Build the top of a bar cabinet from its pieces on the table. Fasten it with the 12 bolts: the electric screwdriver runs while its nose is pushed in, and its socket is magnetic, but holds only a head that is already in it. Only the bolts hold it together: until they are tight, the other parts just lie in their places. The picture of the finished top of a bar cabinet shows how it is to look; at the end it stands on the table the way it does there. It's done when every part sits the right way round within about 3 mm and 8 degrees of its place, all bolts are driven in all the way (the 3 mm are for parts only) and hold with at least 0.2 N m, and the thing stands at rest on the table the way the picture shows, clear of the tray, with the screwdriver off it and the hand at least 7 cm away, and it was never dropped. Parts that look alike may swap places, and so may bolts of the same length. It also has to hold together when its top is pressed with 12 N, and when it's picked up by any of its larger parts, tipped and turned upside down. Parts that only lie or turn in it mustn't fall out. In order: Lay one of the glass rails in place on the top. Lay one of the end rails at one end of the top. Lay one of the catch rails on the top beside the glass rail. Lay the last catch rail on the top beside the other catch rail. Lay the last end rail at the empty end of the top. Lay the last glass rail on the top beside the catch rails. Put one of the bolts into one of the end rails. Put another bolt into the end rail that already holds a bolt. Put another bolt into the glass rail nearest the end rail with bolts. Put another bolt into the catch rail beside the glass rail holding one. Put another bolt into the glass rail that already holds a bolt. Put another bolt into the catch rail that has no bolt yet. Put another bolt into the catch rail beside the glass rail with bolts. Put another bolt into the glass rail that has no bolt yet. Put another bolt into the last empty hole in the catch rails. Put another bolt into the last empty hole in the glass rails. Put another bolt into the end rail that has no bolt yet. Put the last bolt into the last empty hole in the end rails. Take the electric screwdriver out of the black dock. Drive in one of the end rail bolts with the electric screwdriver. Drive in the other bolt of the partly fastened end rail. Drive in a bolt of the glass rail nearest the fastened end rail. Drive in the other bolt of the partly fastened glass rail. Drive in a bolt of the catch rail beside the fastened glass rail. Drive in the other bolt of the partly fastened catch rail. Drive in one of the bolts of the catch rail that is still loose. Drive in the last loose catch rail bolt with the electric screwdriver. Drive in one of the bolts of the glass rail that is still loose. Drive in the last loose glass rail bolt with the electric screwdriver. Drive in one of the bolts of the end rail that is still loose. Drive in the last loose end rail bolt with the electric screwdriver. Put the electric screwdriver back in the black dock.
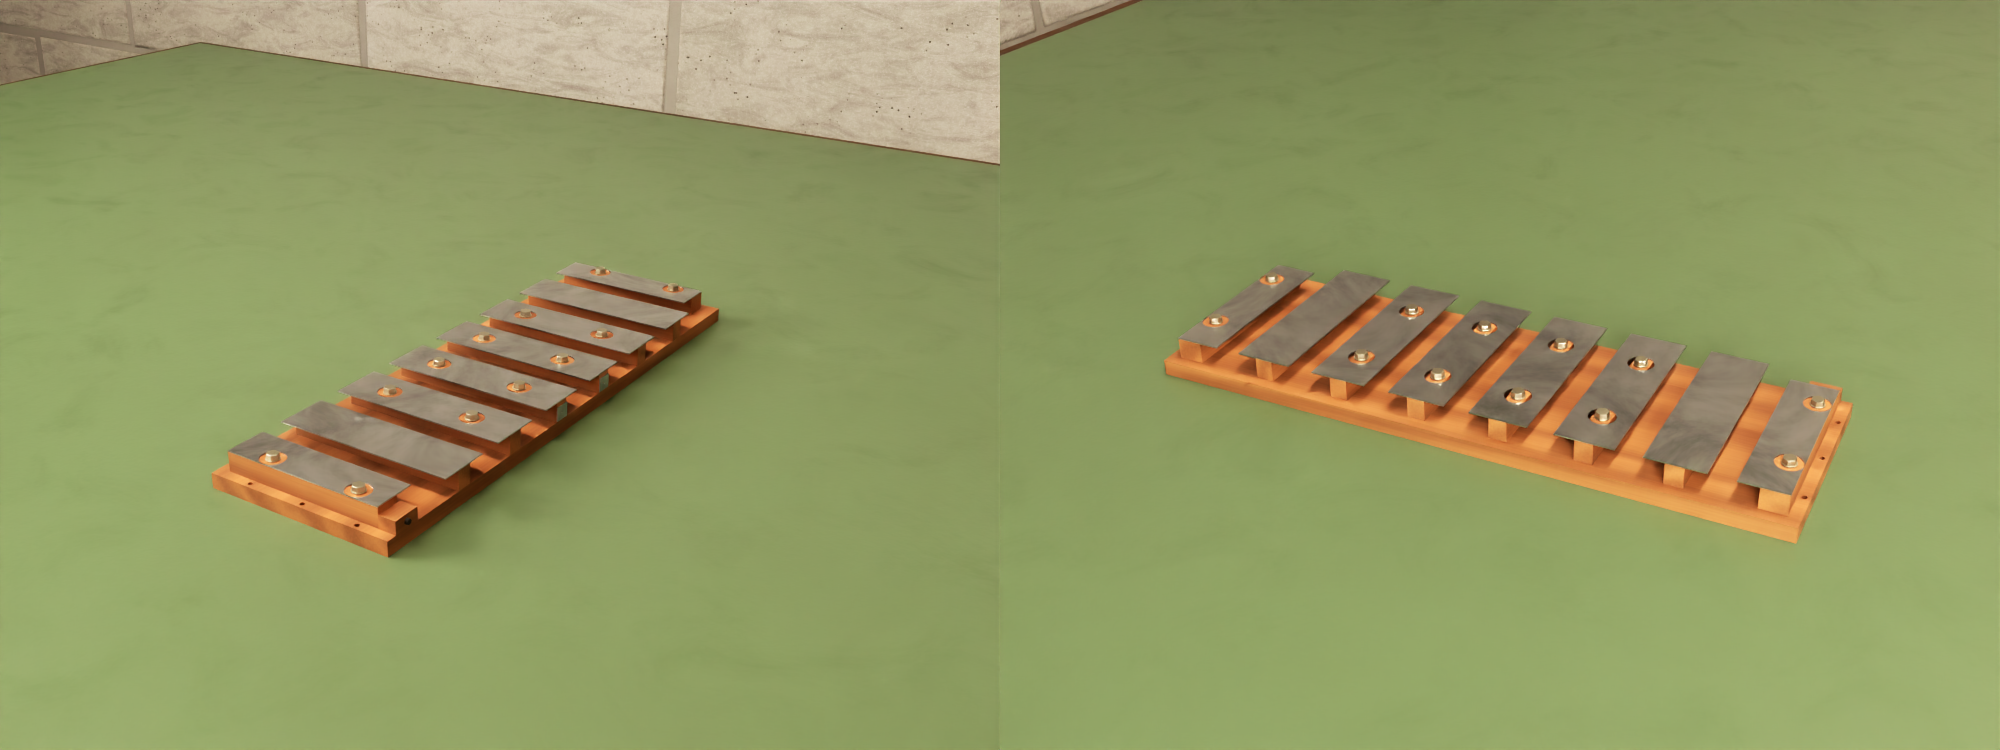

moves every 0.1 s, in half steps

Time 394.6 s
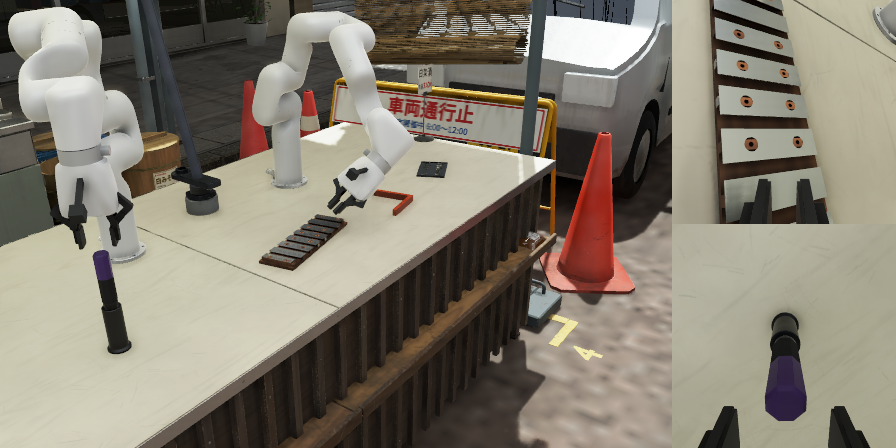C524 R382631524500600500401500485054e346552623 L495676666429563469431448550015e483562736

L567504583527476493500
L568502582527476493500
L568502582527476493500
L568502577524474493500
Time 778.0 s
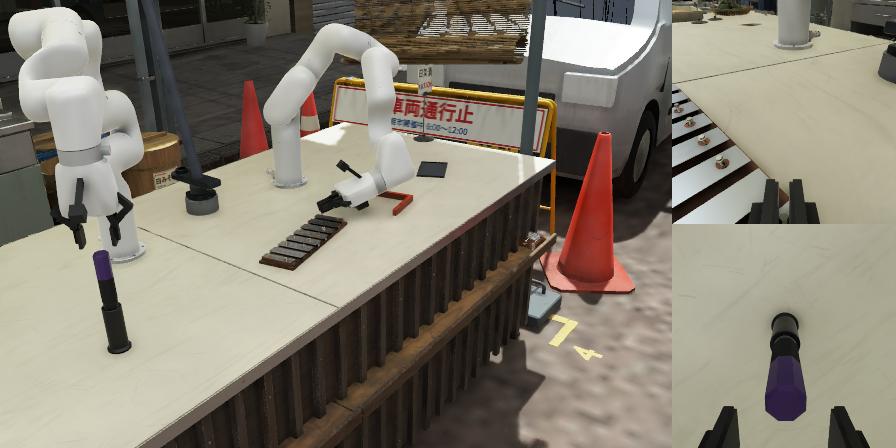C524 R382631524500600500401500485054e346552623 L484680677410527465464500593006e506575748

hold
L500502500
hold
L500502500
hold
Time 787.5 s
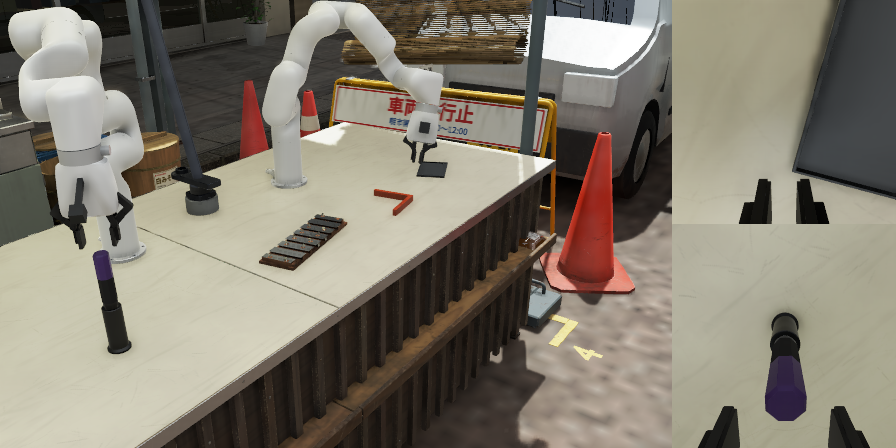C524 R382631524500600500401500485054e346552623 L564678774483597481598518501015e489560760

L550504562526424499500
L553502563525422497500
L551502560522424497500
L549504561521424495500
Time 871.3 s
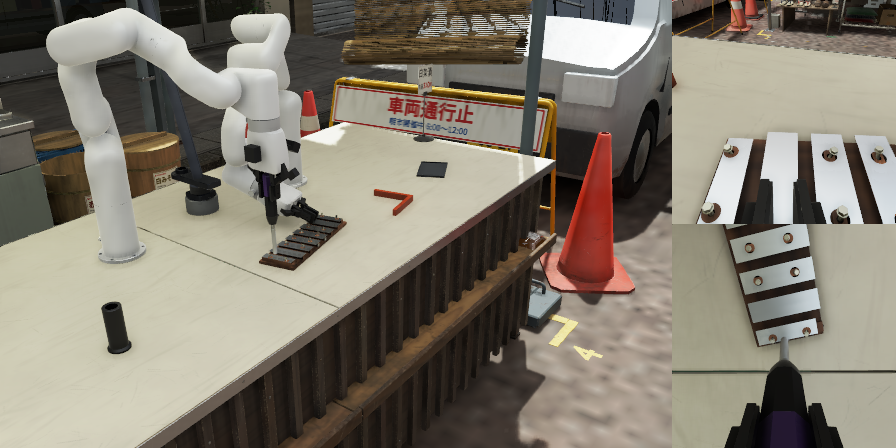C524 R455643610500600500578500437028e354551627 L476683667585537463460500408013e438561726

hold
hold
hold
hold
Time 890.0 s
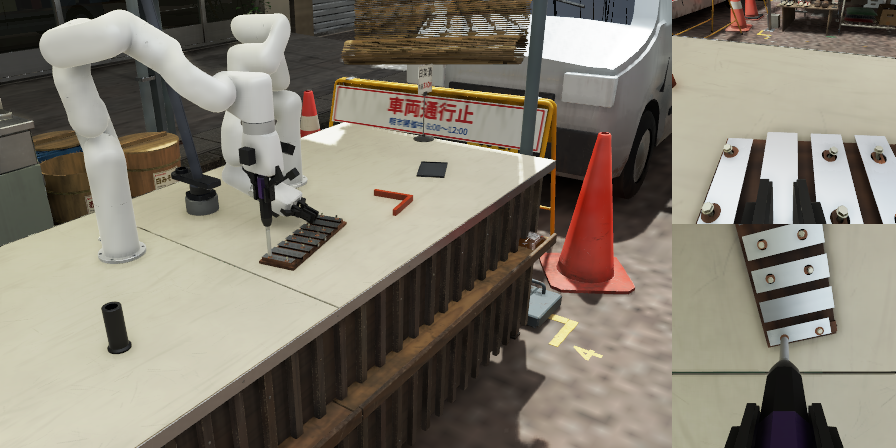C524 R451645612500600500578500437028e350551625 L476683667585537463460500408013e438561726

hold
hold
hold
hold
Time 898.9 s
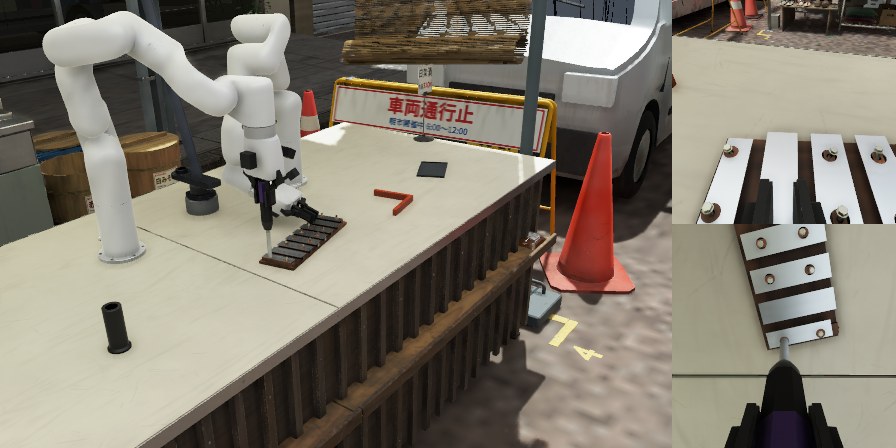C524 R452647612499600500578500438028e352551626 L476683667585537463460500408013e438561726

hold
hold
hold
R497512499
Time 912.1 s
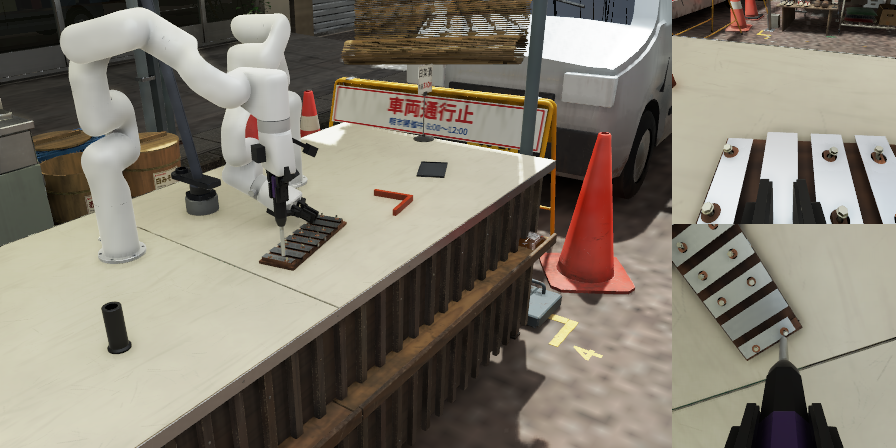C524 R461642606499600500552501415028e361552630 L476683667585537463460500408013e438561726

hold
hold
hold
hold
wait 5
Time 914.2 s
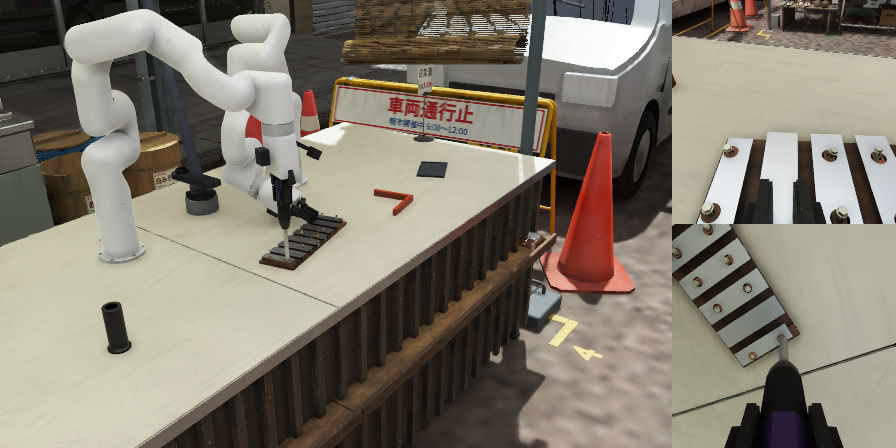C524 R463644606499600500552501415028e363552629 L476683667585537463460500408013e438561726

R498502504
R497502507
hold
hold
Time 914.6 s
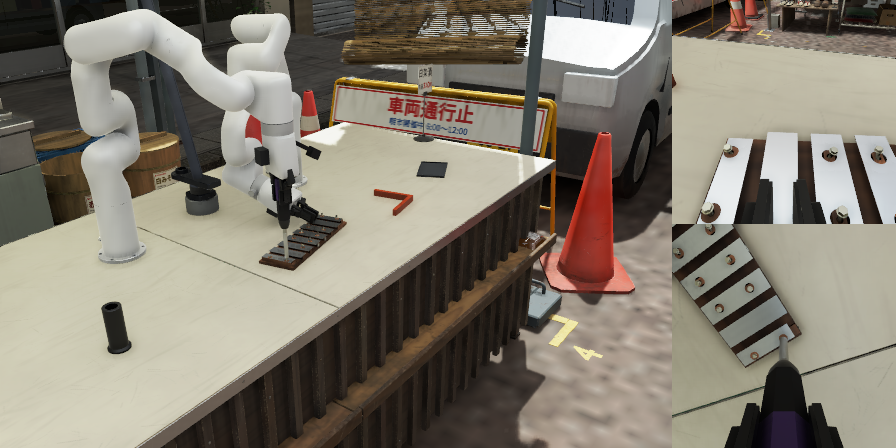C524 R463644607500600500552500415028e363552629 L476683667585537463460500408013e438561726

R498504501
hold
R498506501
hold
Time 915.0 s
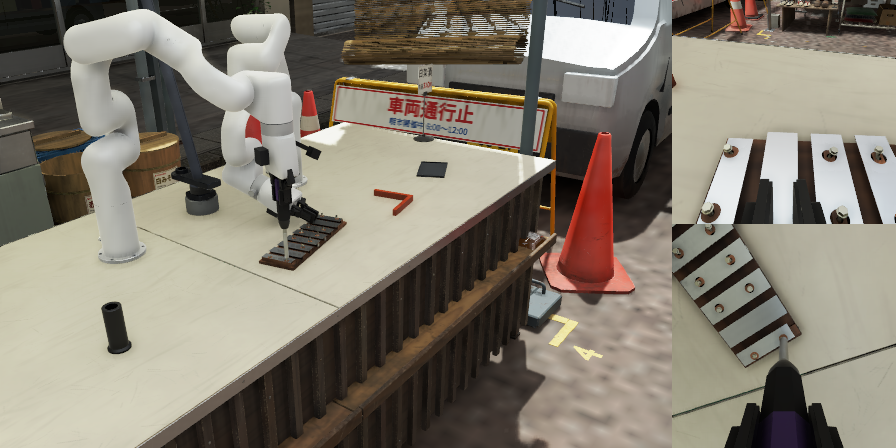C524 R463644607500600500552500415028e363552630 L476683667585537463460500408013e438561726

hold
hold
hold
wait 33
R498502501
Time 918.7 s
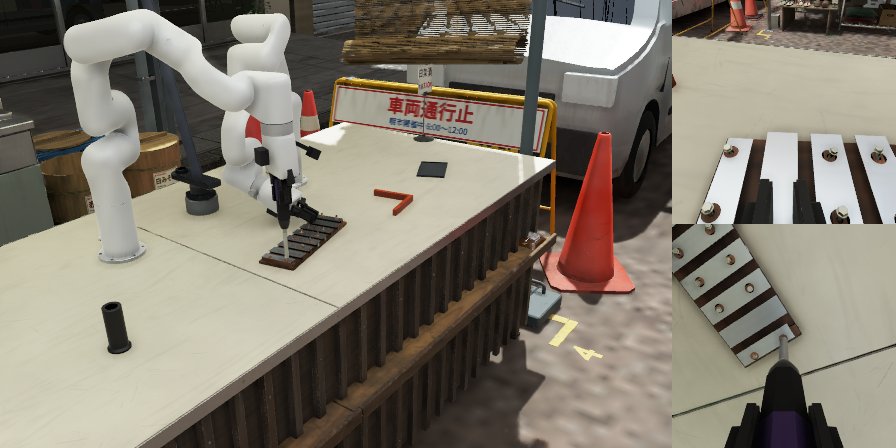C524 R463644607500600500552500415028e363552630 L476683667585537463460500408013e438561726

R500498500
R499492498
R501484497
R502480499
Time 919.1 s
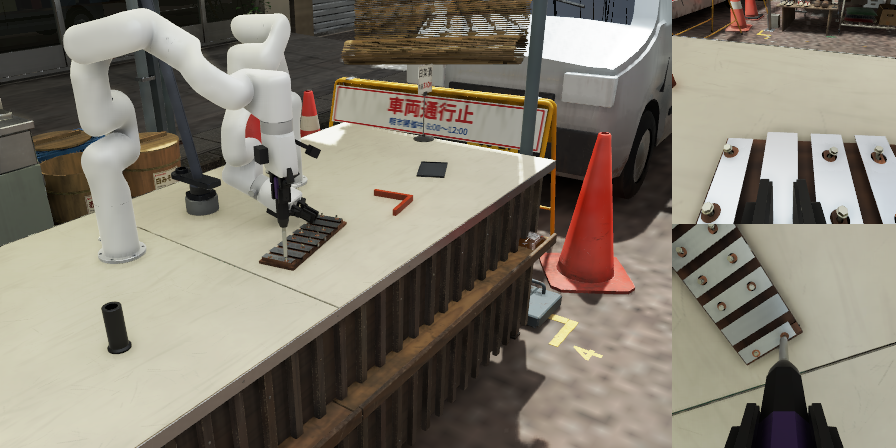C524 R462643607499600500552501415028e362552630 L476683667585537463460500408013e438561726

R502486499
R498494497
R493498493
hold
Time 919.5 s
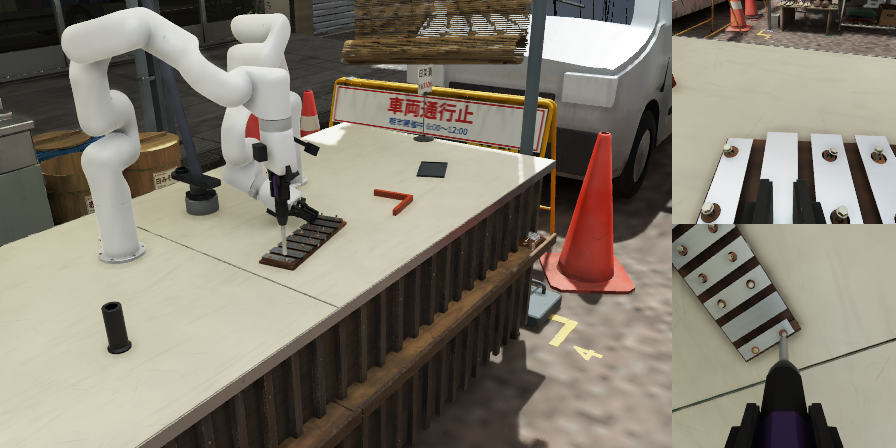C524 R461642606499600500552501415028e361552630 L476683667585537463460500408013e438561726

hold
hold
R500498500
hold
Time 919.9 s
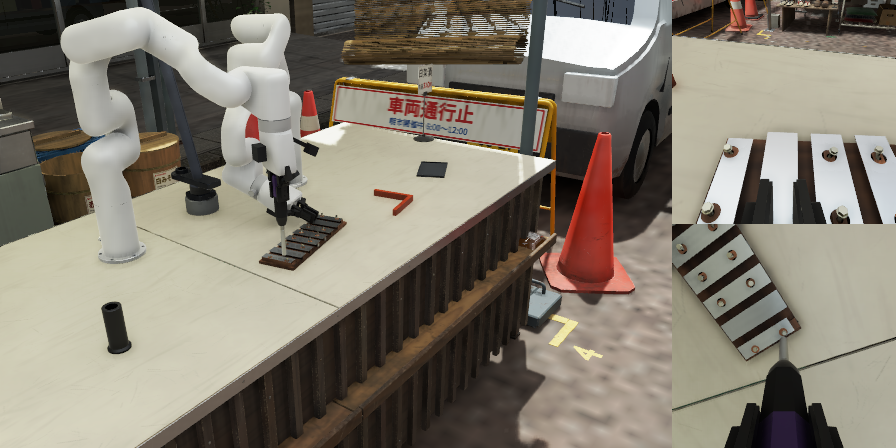C524 R461642606499600500552501415028e361552630 L476683667585537463460500408013e438561726

hold
hold
hold
hold
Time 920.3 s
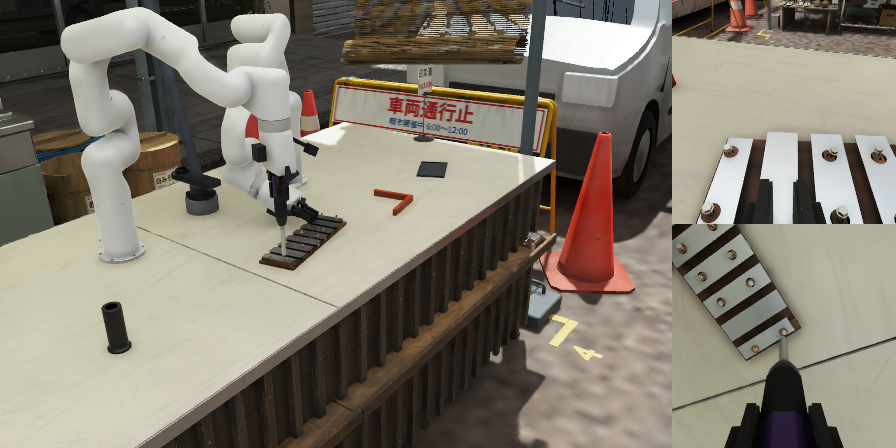C524 R461642606499600500552501415028e361552630 L476683667585537463460500408013e438561726

hold
hold
hold
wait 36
R500498500500496500500
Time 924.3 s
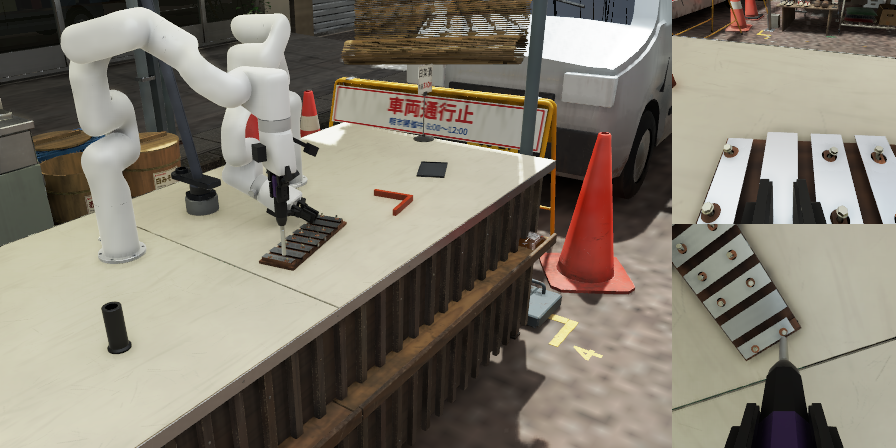C524 R461642606499600500552501415028e361552630 L476683667585537463460500408013e438561726

R500498500500492500500
R500498500500484500500
R502498499500476500500
R502498499499468498500
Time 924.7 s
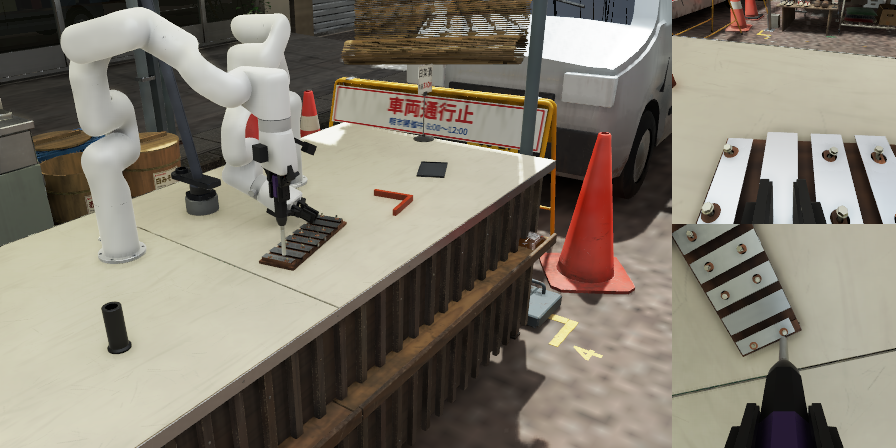C524 R462642606500600500564500423028e361552630 L476683667585537463460500408013e438561726

R502498499499464498500
R500498500500464500500
R502498499500466500500
R501498497500466500500
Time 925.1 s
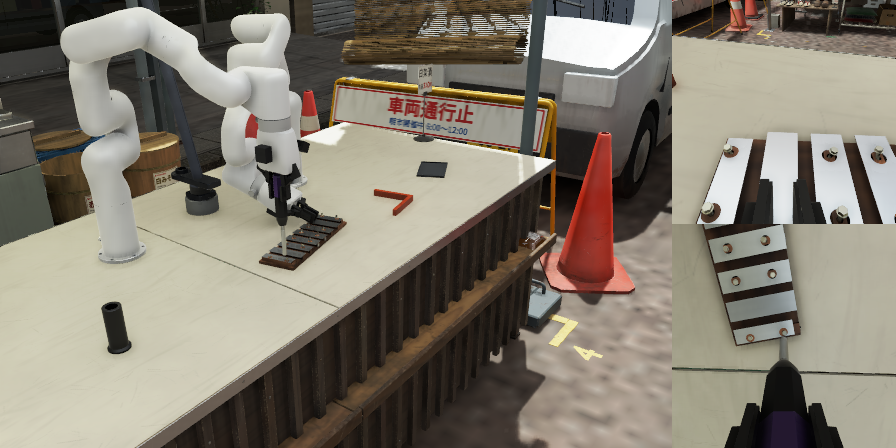C524 R462642606500600500582500443028e361552630 L476683667585537463460500408013e438561726

R501498497500468500500
R502498499500478500500
R500498500500486500500
R500498500500492500500
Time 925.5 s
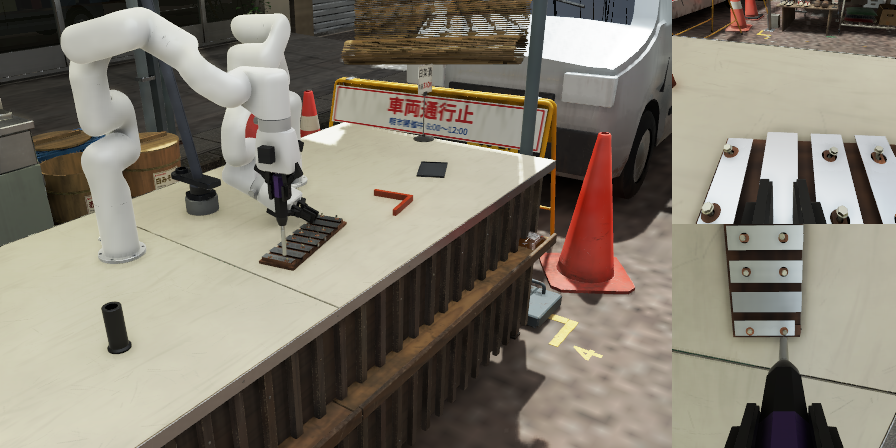C524 R462641605500600500590500456028e361552630 L476683667585537463460500408013e438561726

hold
hold
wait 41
R501504504
R502512511
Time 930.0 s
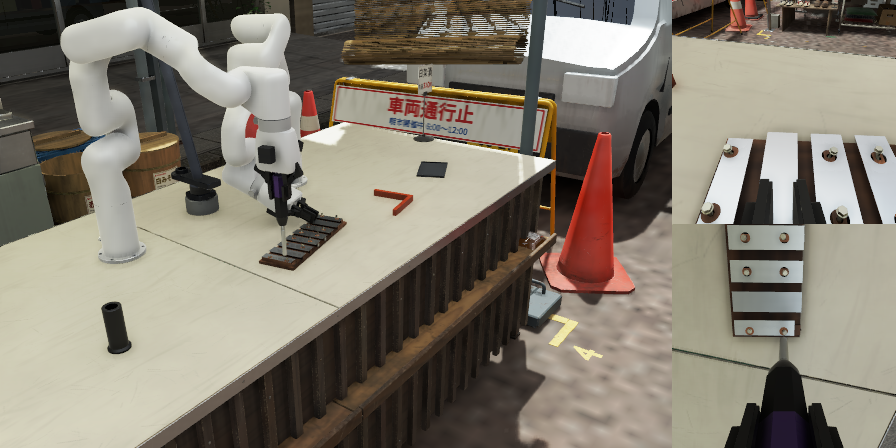C524 R462642605500600500590500457028e361552630 L476683667585537463460500408013e438561726

R504514512
R503506505
R502500499
R502502499
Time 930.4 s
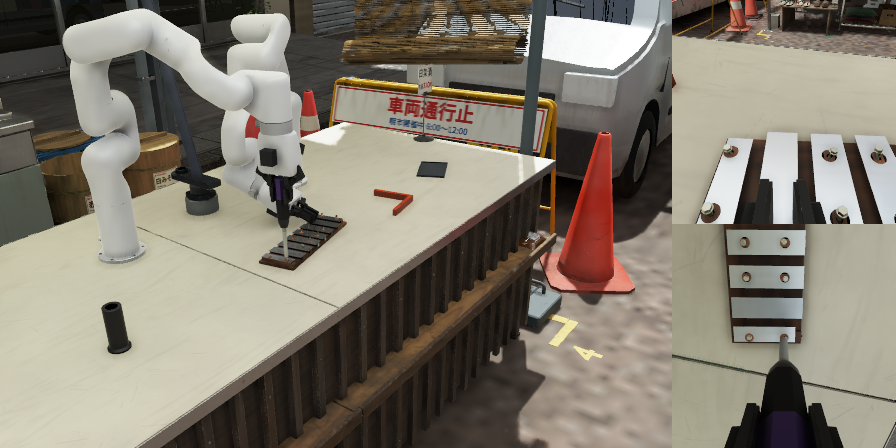C524 R462644607500600500590500457028e362552630 L476683667585537463460500408013e438561726

R502502499
R502502499
R504502499
hold
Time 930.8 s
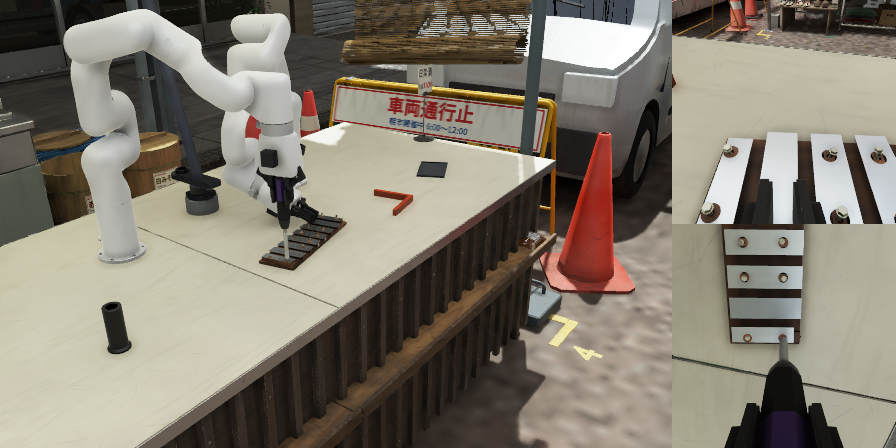C524 R463644607500600500590500457028e363552629 L476683667585537463460500408013e438561726

hold
R498500501
R497500502
R494500502
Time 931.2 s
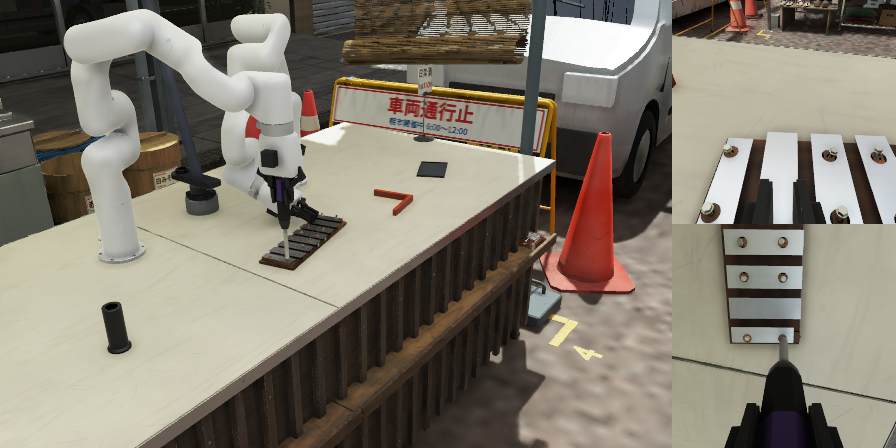C524 R463644607500600500590500457028e363552630 L476683667585537463460500408013e438561726

hold
hold
R502500499
R502500499
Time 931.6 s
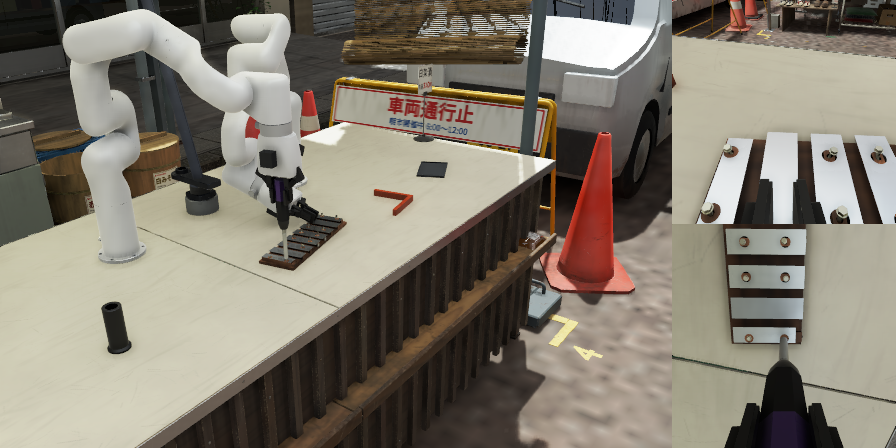C524 R462645607500600500590500457028e362552630 L476683667585537463460500408013e438561726

hold
R500500500
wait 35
R500502500
R500506500
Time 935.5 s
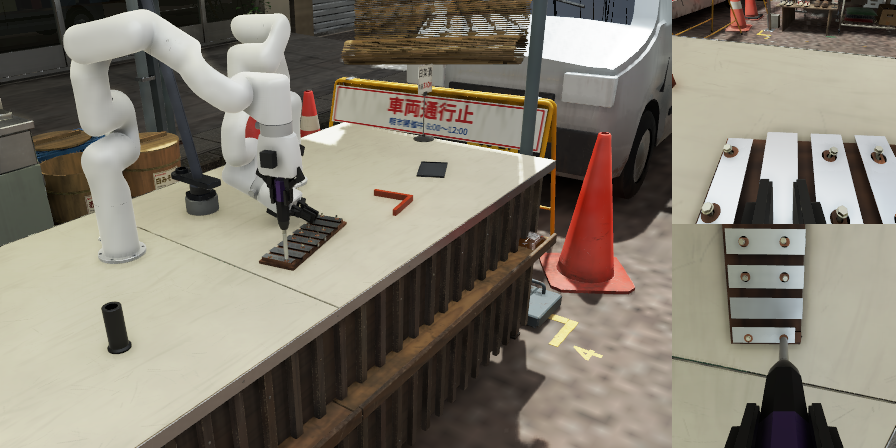C524 R462645607500600500590500457028e362552630 L476683667585537463460500408013e438561726

R500510500
hold
R498510501
R498512501
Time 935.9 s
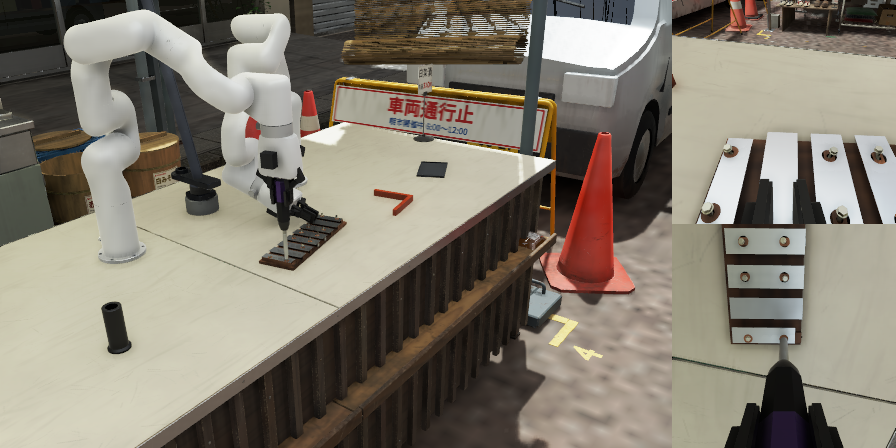C524 R463645607500600500590500457028e363552629 L476683667585537463460500408013e438561726

hold
R498512501
hold
hold
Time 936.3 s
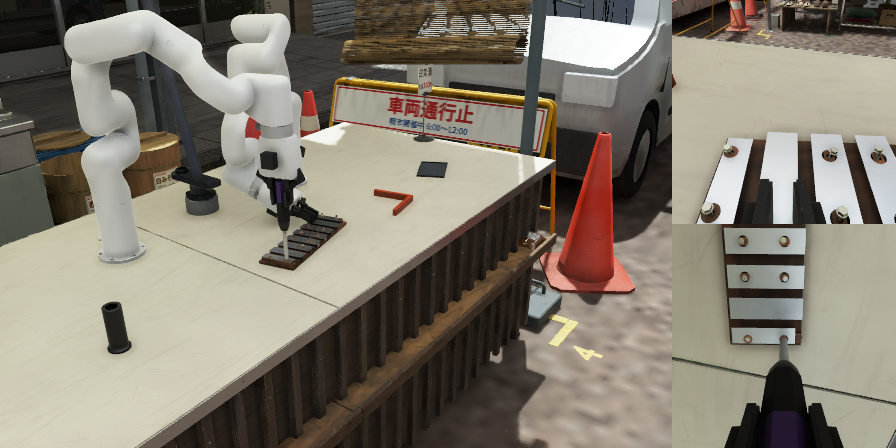C524 R463646607500600500590500457028e363552629 L476683667585537463460500408013e438561726

R497512499
hold
R498514501
hold
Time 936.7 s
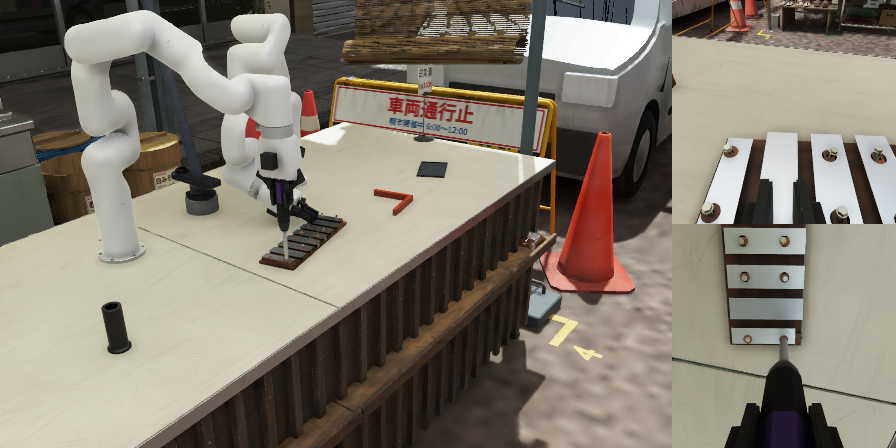C524 R463646607500600500590500457028e363552629 L476683667585537463460500408013e438561726

R498512501
hold
hold
hold
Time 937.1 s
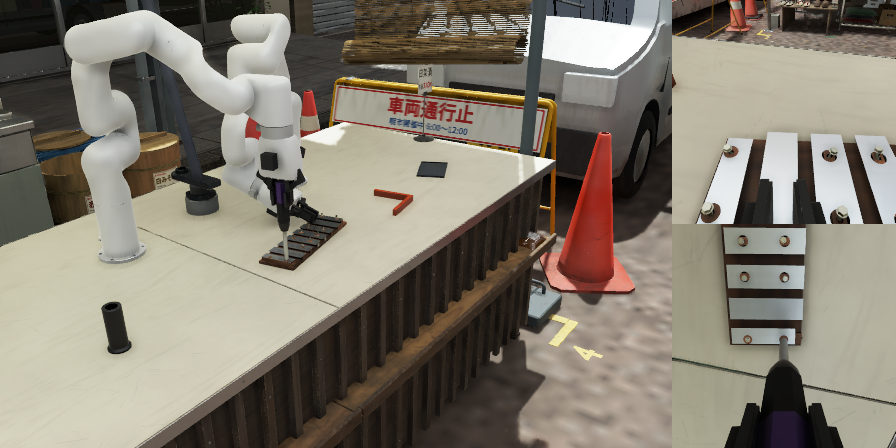C524 R463646607500600500590500457028e363552629 L476683667585537463460500408013e438561726

R498514501
hold
hold
R497512499
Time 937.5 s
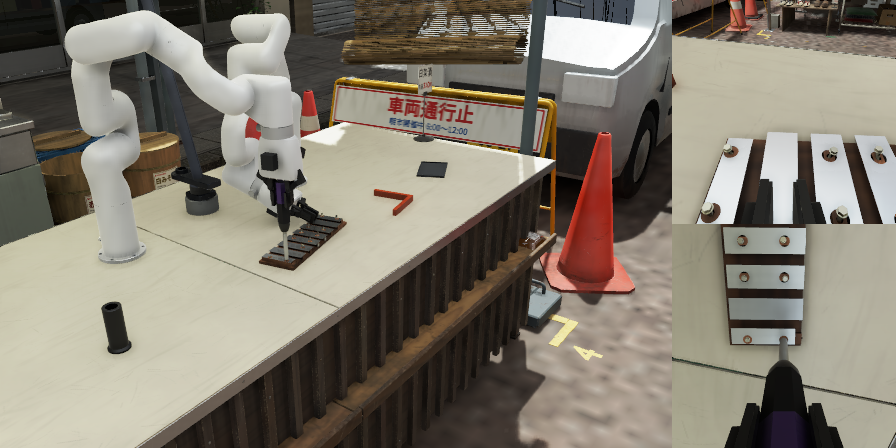C524 R463646607500600500590500457028e363552629 L476683667585537463460500408013e438561726

hold
hold
R498512501
R498514501
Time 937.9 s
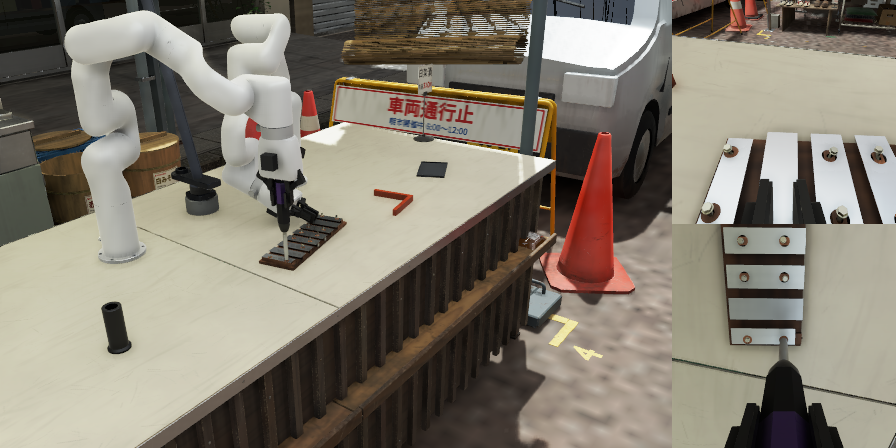C524 R463646607500600500590500457028e363552629 L476683667585537463460500408013e438561726

hold
hold
hold
hold
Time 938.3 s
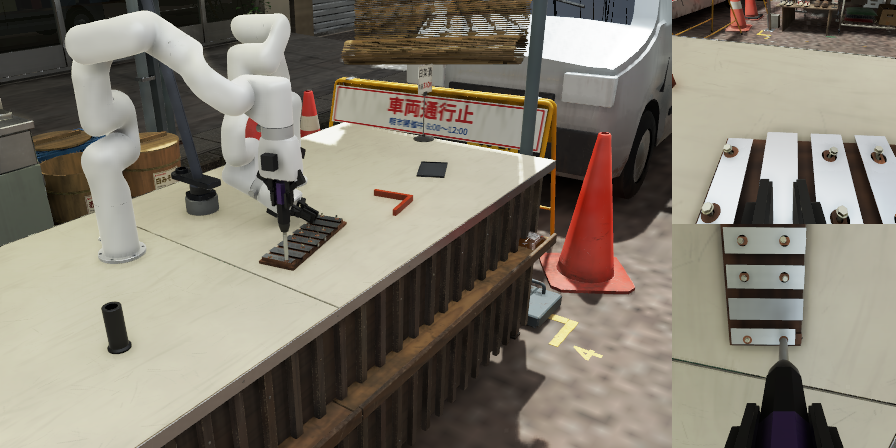C524 R463647607500600500590500457028e363552629 L476683667585537463460500408013e438561726

hold
hold
hold
R497514499
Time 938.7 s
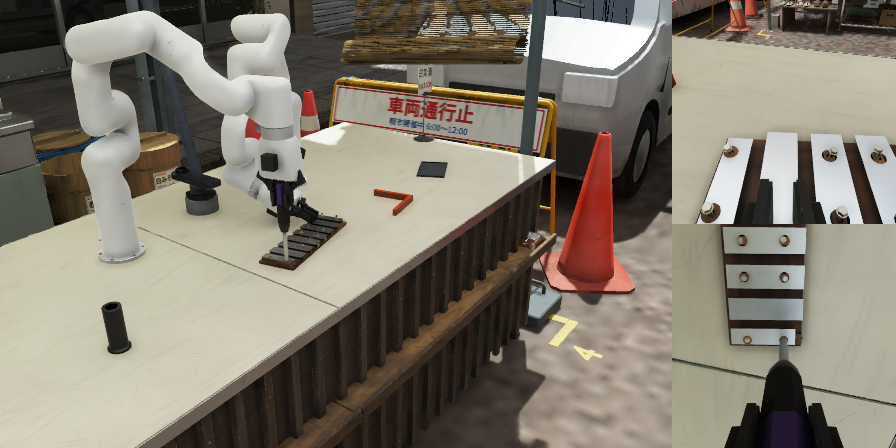C524 R463647607500600500590500457028e364552629 L476683667585537463460500408013e438561726

hold
hold
hold
R498512501
